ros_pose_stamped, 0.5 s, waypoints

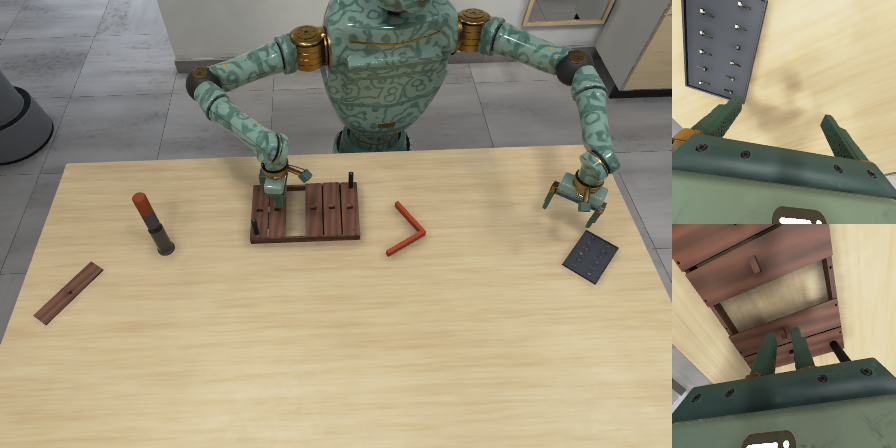R 461 -374 81, 0 0 -100, 97 -25 0, 22. L 632 404 67, 0 -1 -100, -67 -74 0, 110. Base. Camera 1343 -343 1190, -57 8 -82, 16 99 -1
right_pose: {position: {x: 0.4609, y: -0.3740, z: 0.0811}, orientation: {x: 0.790, y: 0.614, z: -0.001, w: 0.001}}
right_gripper: {position: 0.0216}
left_pose: {position: {x: 0.6316, y: 0.4044, z: 0.0672}, orientation: {x: 0.932, y: -0.361, z: 0.001, w: 0.002}}
left_gripper: {position: 0.1100}
base: {forward: 0.0000, left: 0.0000, turn_left: 0.000}

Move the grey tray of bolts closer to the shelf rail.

right_pose: {position: {x: 0.4610, y: -0.3752, z: 0.0804}, orientation: {x: 0.790, y: 0.614, z: -0.001, w: 0.001}}
left_pose: {position: {x: 0.6317, y: 0.4032, z: 0.0677}, orientation: {x: 0.932, y: -0.361, z: 0.001, w: 0.002}}
base: {forward: 0.0265, left: 0.0592, turn_left: -0.061}
